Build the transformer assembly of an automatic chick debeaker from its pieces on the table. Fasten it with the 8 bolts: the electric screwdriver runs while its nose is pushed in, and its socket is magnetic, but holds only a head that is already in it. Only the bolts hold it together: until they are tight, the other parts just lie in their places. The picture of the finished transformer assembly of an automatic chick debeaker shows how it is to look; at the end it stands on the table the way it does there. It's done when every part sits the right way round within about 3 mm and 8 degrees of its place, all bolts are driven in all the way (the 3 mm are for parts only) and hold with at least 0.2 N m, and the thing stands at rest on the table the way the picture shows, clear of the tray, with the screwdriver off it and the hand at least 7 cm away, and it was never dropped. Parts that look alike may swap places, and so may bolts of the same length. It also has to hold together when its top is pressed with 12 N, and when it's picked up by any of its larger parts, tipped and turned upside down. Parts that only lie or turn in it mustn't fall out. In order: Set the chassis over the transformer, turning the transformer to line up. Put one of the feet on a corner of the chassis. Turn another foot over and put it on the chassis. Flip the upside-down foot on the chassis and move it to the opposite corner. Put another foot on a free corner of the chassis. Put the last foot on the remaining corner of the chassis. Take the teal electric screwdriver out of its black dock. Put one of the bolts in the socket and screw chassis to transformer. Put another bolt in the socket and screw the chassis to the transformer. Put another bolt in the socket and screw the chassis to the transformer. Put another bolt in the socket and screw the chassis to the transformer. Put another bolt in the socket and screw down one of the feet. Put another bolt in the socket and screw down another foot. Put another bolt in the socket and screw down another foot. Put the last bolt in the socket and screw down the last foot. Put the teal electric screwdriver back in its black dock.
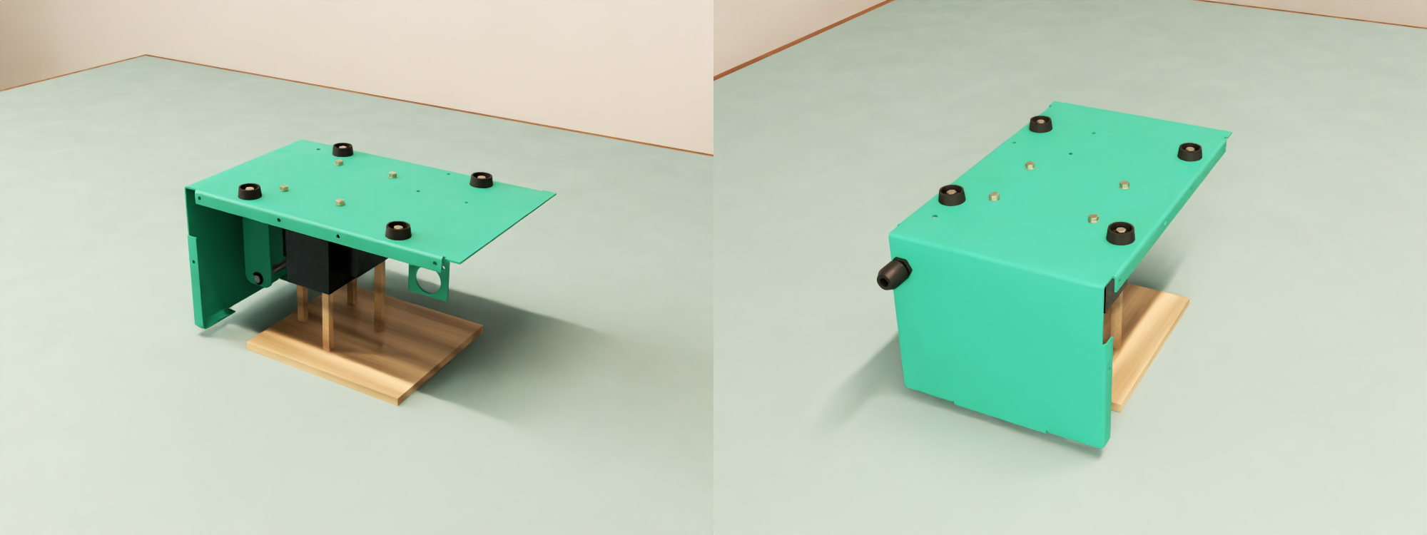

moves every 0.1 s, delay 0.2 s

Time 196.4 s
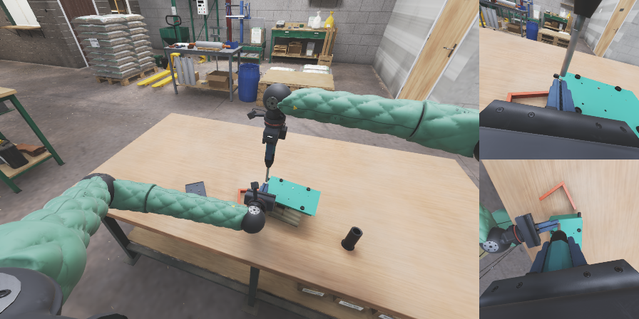C539 R525616397499600500532500595034e630556325 L525655397531523592595500468002e384620354

L501491499
L501491499
L501493499
L501494498
L501495498503500499500
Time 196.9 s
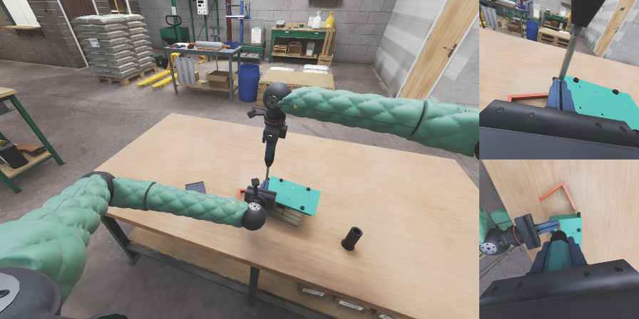C539 R525615397499600500532500595034e630555325 L525652397531524592595500468002e384619355

L501496499506500498500
L501496500512500497500
L501496500515500495500
L501497500513500496500
L501497499509500497500
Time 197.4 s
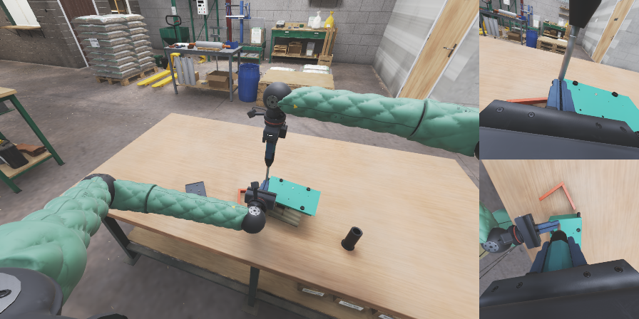C539 R525615397499600501532499595034e630555325 L525652398531511594595500468002e385622353

hold
L501497498502500499500
hold
hold
L501499499
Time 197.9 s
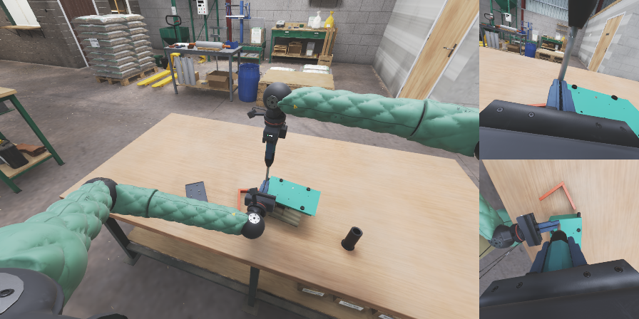C539 R525616397499600500532500595034e630555325 L525652398532502595595500468002e385624352

L501501499
L501502499
L501501499
hold
hold
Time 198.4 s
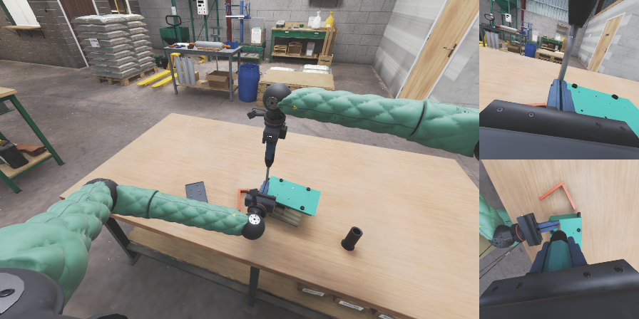C539 R525616397500600501532500595034e630555325 L525653398532502595595500468002e385624352

hold
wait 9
L501499499500500500514
L501499499500500500509
hold
hold
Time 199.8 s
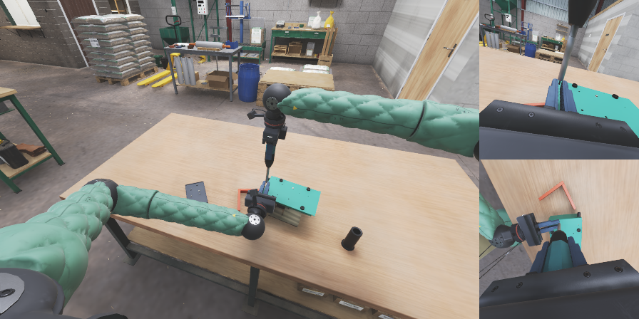C539 R525616397499600500532500595034e630555325 L525653398532502595595500468016e385625352

hold
L499499496
L498500492500500500497
L494501489497500498508
L488503488493499495500
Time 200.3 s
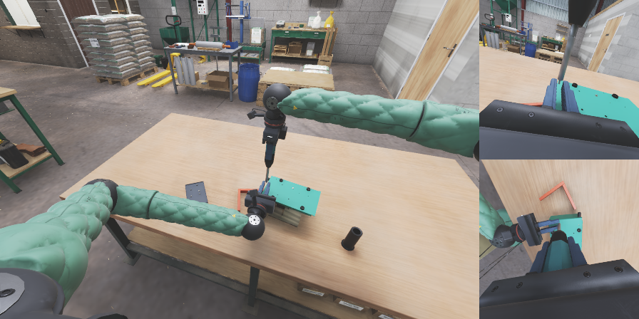C539 R525616397499600500532500595034e630556325 L525654397532502595595500468006e385625352

L479507494486498489500e482496491
L471512503478496483500
R503498498 L464514511471493478500
R507501496 L462516515468491475500
R514504493 L460516516466487475500e467484486
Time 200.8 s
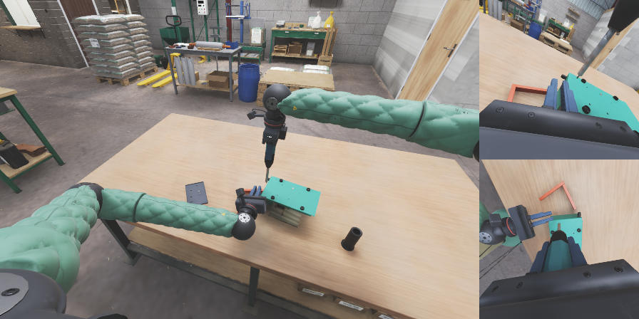C539 R525617397499600500532500595034e630556325 L512659397529524593593469479009e373623345

R521508489 L461515516467485477500
R524511487 L461515516468482478500
R523511488 L460516516468478479500
R516507491499501500500 L460515516469476482500
R510504494 L459515516469474483500e488486498
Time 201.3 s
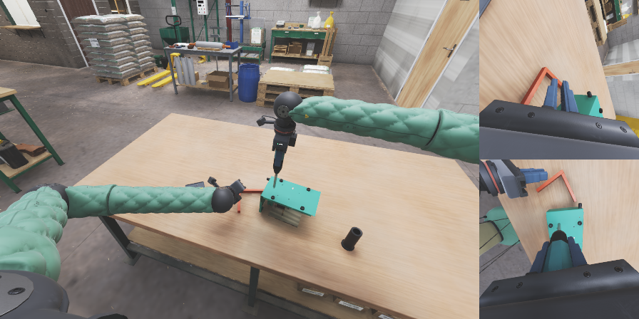C539 R535622392499600500532500595034e639559319 L491669406523563574567435535009e357615338

R505501496500500500500 L460515515470472486500
L459515514470470488500
L460514512471468491500
L461512511473467494500
L460511512474465497500
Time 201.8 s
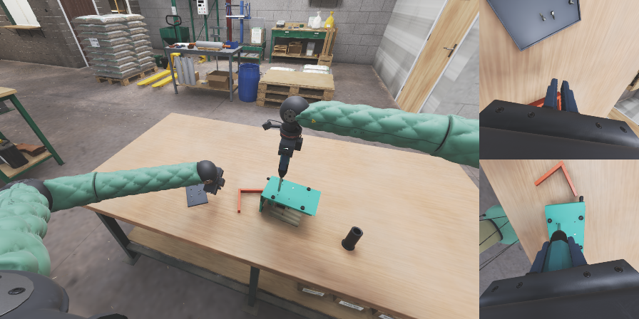C539 R538624391499600500532501595034e642560317 L469677414512591540517458589009e351608335

L461510511476466500500
L466511510479470501500
L474511508484476502500
L484509505489484502500
L493506502495493502500
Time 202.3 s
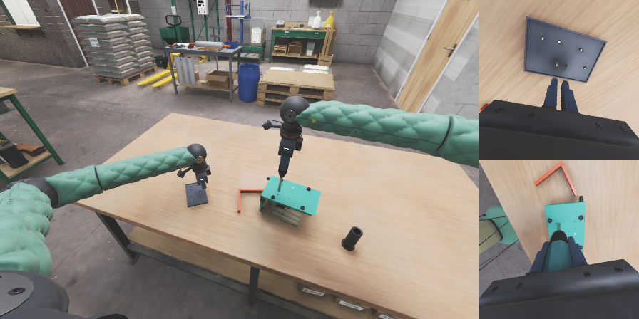C539 R538624391499600500532501595034e642560317 L451684420502600504462497592009e353610337

L499503499
hold
L500499499
hold
hold
hold
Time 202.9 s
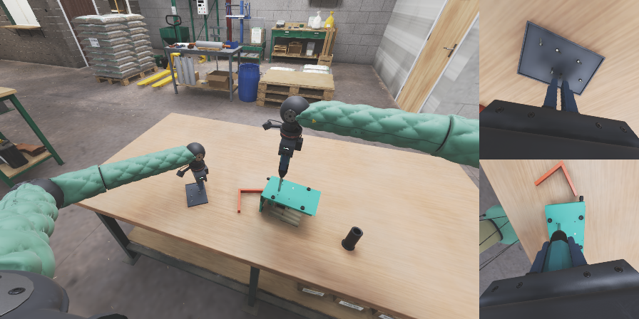C539 R538624391499600500532501595034e642559317 L448686420500600500456500590009e355611338

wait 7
R500498498
R499498496
R498499494
R498500494
R499501494
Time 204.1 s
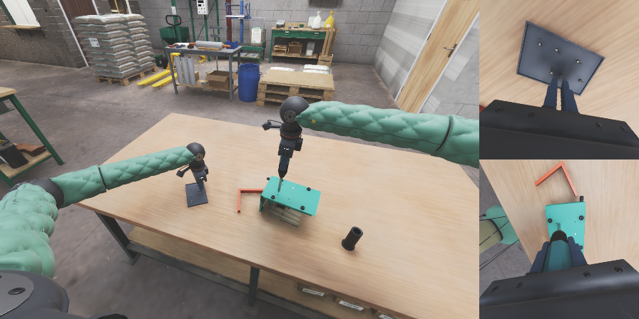C539 R538624390499600500532501595034e642560317 L448686420500600500456500590009e355611337

R500501496
R500501498
R500500499
hold
hold
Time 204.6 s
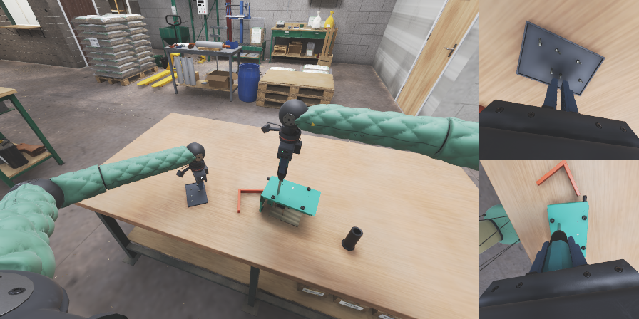C539 R537626389499600500532501595034e642561317 L448686420500600500456500590009e355611338

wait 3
R501498498
R500500498
R501500498
R503500498
R502499499
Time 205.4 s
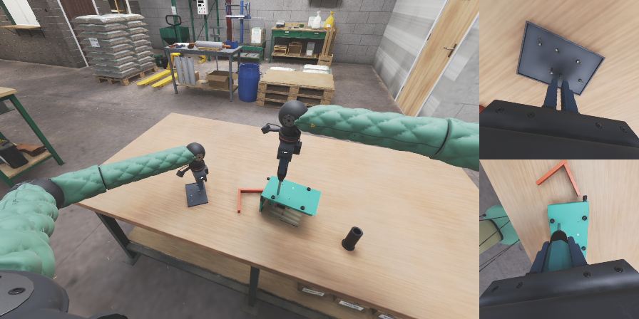C539 R537627388499600500532500595034e642561317 L448686420500600500456500590009e355611338

R498499501
R497499500
R498500497
R501500496
R503499499e499502501
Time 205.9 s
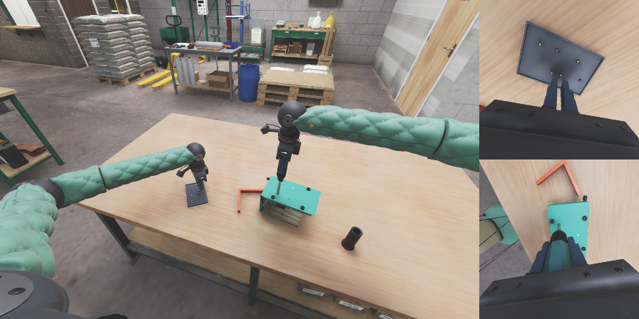C539 R537627389500600499532501595034e641561318 L448686421500600500456500590009e355611338

Le506501504
R499499500
R497499499
R497500499 L501500498
hold
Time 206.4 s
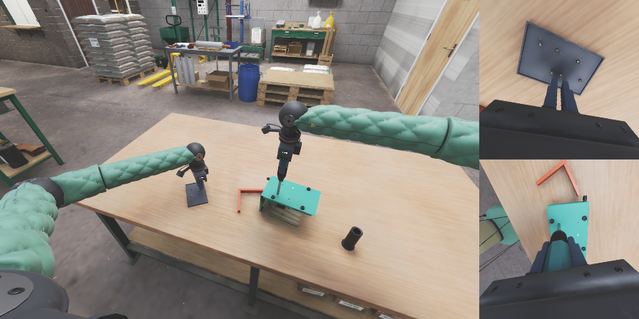C539 R537628389500600499532501595034e641560318 L448687421500600500456500590009e355611338

R499499499
hold
hold
hold
hold
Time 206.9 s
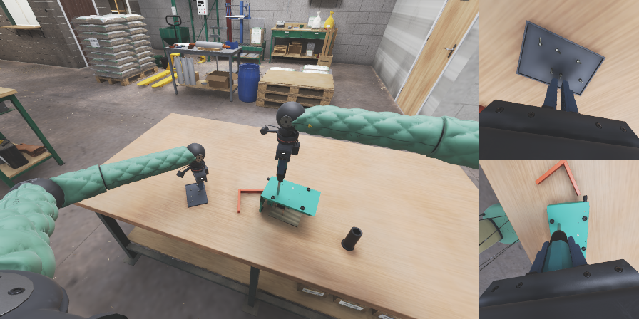C539 R536628389501600499532501595034e640560318 L449687421500600500456500590009e355611338

hold
hold
hold
hold
hold
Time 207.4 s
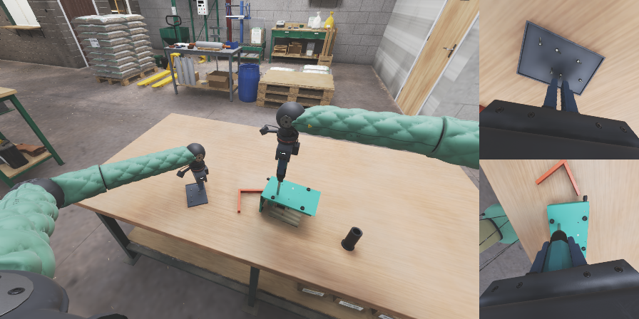C539 R536628389501600499532501595034e640560318 L449687421500600500456500590009e355611338

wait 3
R500499498 L500500499
R502499498 L500502499
R502499498 L500505499
R501500498 L500507499
R501501498 L500507499
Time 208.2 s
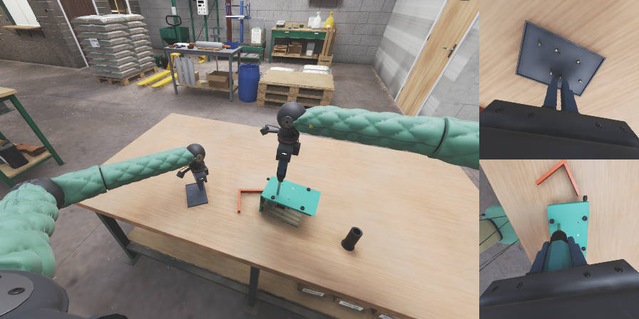C539 R537627389500600500532501595034e641560318 L448688421500600500456500590009e355611338

R501502498 L500506499
R501502498 L500504499500500499500
R500502498 L500502499
L500500500500500500500
hold
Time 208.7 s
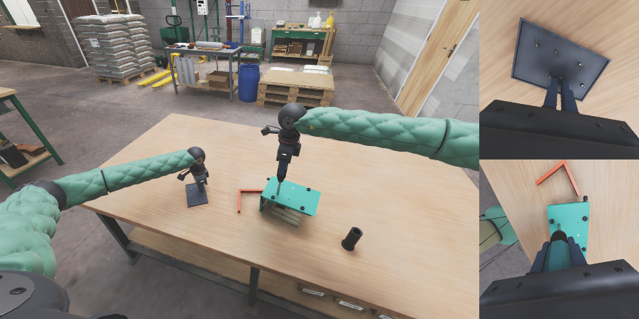C539 R537628389499600500532500595034e642560317 L448692421501600500456501590009e355612337

hold
L501499499500500500497
hold
hold
L501499499500500500497
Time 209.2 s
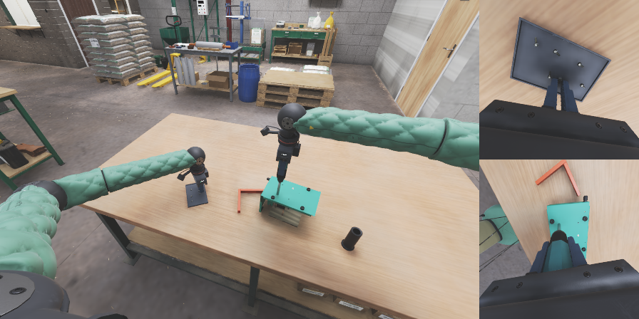C539 R537628389500600500532500595034e641560318 L448692421500600499456501590003e356613338

hold
hold
L500499499500500500508
R501501498
hold
